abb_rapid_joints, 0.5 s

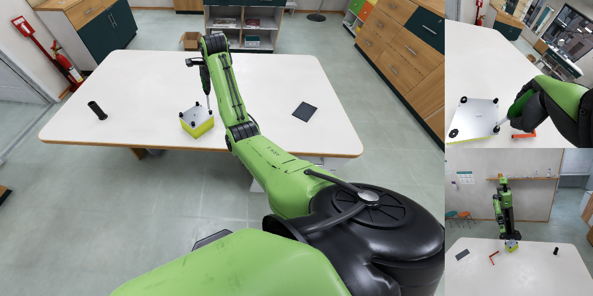R joints 53 4 74 -91 5, 708 -194 1010, 0 1 -100, 99 -12 -1, 28, tips 14 24 124, 23 67 125, 5 66 125, -10 43 56. Torso joints 692. Base. Head -22 56. Camera 117 -27 1435, 52 -21 -83, -38 -93 0
MoveAbsJ [53.5,3.7,74.1,-90.9,4.8], vmax, fine, tool0;
g_MoveTo 28.1;
Set_thumb [14.4,23.7,124.2];
Set_index [23.2,67.0,125.4];
Set_middle [5.1,66.5,125.1];
Set_ring [-10.0,42.9,55.6];
Set_torso [691.6];
Set_base [0.0,0.0,0.0];
Set_head [-22.1,56.0];

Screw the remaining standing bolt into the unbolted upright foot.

MoveAbsJ [54.3,4.0,75.2,-92.8,5.1], vmax, fine, tool0;
g_MoveTo 12.9;
Set_thumb [17.9,56.5,112.3];
Set_index [21.4,49.9,120.3];
Set_middle [6.1,53.9,120.4];
Set_ring [-9.9,42.5,55.8];
Set_base [0.1,0.0,0.0];
Set_head [-22.0,55.8];
